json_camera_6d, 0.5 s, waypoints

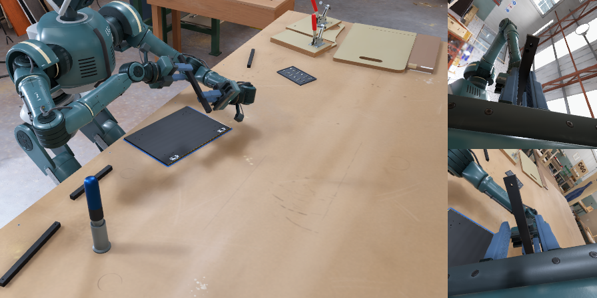R -128 -252 1664, 71 -11 70, 55 -53 -65, 40. L -67 -169 1651, -71 12 -70, 55 -52 -65, 14. Base. Camera 991, 2 -82 -58
{"right": {"position": [-0.128, -0.252, 1.664], "rotation": [-0.439, -0.843, 0.311, 0.554, -0.527, -0.645], "gripper": 0.040}, "left": {"position": [-0.067, -0.169, 1.651], "rotation": [0.443, 0.843, -0.306, 0.549, -0.525, -0.650], "gripper": 0.014}, "base": [0.000, 0.000, 0.000]}

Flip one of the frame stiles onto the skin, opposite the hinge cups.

{"right": {"position": [-0.124, -0.252, 1.669], "rotation": [-0.439, -0.843, 0.312, 0.552, -0.527, -0.646], "gripper": 0.000}, "left": {"position": [-0.067, -0.170, 1.650], "rotation": [0.443, 0.843, -0.306, 0.550, -0.525, -0.650], "gripper": 0.000}, "base": [0.000, 0.000, 0.001]}
